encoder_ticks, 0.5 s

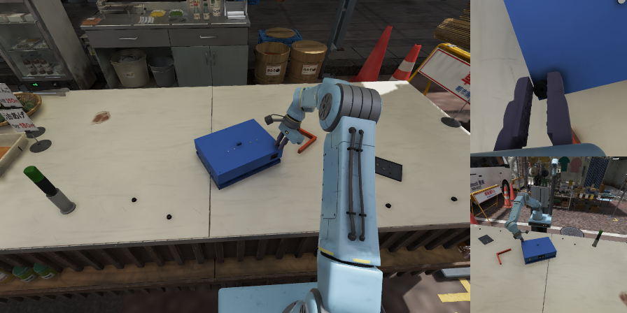R joints 14 55 10 71 -7 80 32, 661 -26 104, -15 39 -91, 94 35 -1, 16. Torso joints 476. Base. Camera 20 180 704, 69 -4 -72, -6 -100 0
2209,2669,2156,2854,1963,2963,2408,16,476,0,0,2048

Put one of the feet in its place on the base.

2209,2674,2156,2850,1964,2961,2408,11,476,0,0,2048
